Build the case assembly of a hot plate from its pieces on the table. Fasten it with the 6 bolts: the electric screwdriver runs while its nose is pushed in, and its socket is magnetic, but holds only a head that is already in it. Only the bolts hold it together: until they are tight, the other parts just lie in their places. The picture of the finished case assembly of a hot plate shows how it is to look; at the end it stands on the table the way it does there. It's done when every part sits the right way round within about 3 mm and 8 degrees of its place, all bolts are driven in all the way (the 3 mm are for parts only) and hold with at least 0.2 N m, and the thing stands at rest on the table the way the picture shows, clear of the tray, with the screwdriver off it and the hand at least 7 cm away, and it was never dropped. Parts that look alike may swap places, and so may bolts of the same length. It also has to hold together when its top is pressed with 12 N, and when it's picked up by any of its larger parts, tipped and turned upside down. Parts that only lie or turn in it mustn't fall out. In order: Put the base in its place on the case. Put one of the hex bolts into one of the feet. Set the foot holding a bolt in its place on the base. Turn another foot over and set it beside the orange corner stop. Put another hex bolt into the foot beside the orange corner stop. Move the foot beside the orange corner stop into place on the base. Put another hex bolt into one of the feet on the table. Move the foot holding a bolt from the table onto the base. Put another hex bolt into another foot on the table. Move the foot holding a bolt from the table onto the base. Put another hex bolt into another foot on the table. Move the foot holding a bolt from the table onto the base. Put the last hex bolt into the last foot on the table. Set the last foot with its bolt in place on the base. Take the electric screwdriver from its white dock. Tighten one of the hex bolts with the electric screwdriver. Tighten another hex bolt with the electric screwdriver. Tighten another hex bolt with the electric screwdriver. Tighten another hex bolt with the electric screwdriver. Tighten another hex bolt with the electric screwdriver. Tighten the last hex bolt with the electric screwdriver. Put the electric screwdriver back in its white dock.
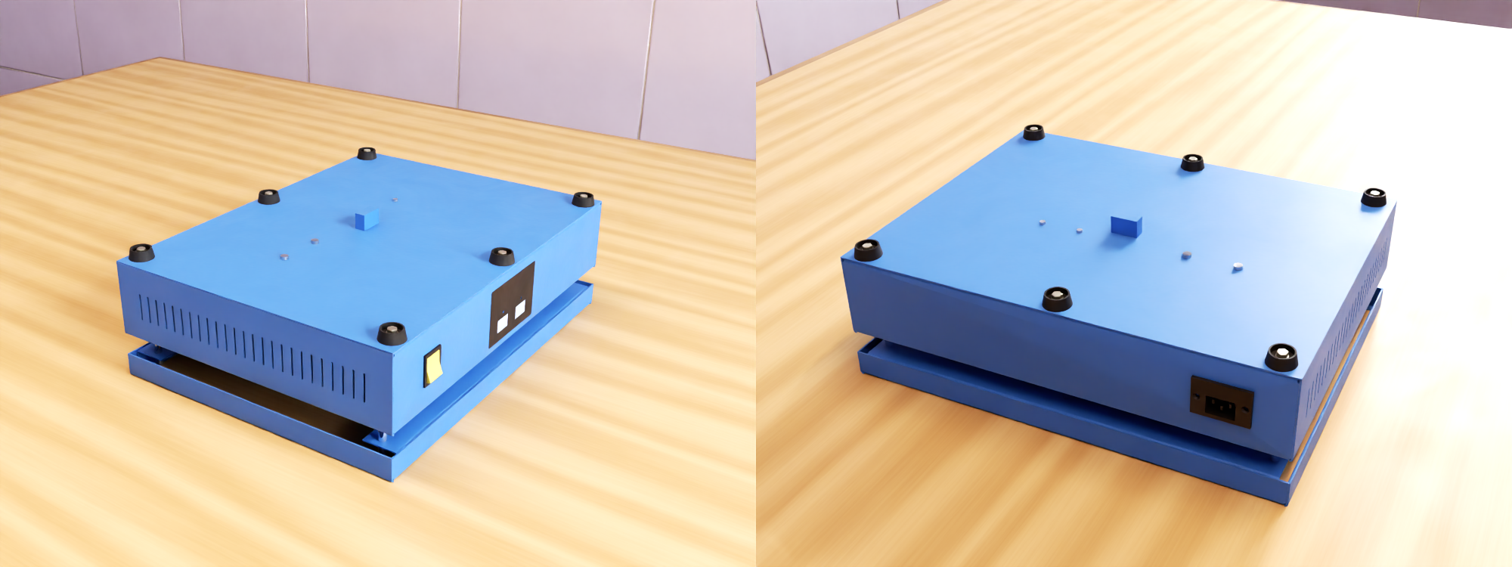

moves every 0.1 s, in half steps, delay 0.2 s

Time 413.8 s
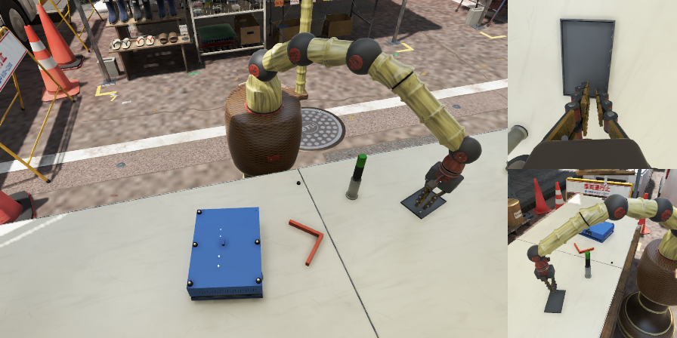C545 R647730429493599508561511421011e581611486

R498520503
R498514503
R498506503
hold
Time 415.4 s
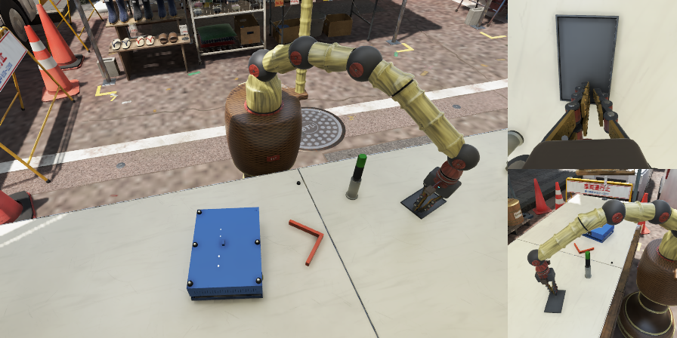C545 R648735430492599509561512421010e582616485

R507498507
R507498507
R506496509
R505498511
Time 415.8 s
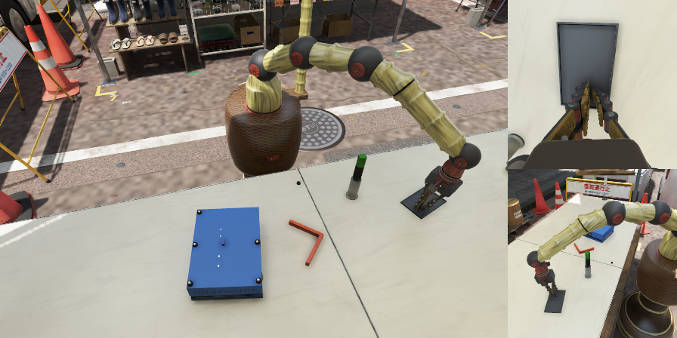C545 R650735431492599509561512421010e583617486

R505498511
R504498508
hold
R499490502
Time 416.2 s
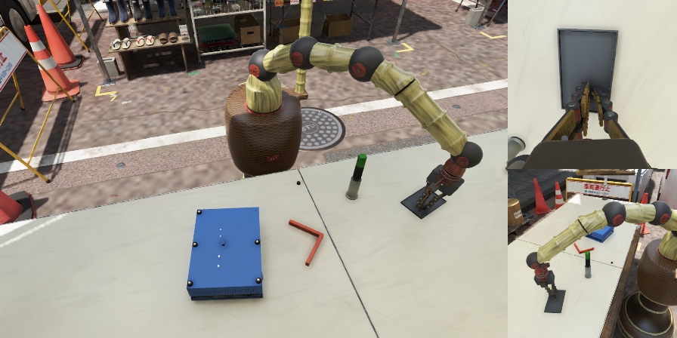C545 R651735433492599510561512421011e584618487

R496484502
R496476502
R498472503
R499474502
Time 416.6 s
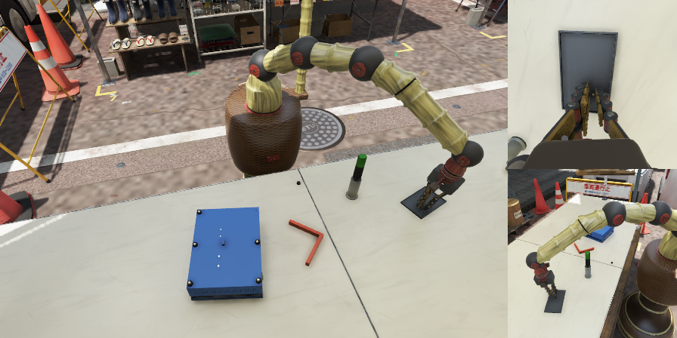C545 R652734433492599510561512421011e584617487

hold
hold
hold
hold
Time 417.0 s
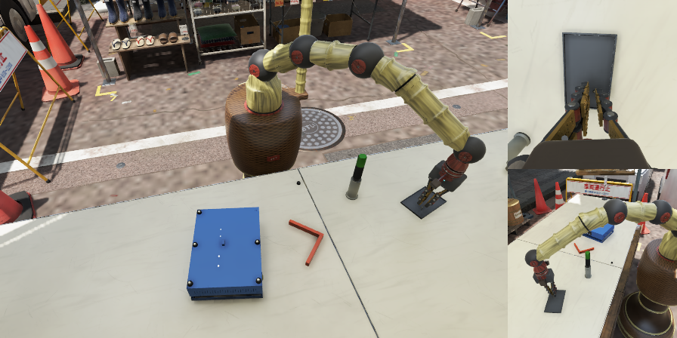C545 R652731433492599510561512421011e584615487

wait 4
R496492502
R497486501
R499478502
R505470506497500498500
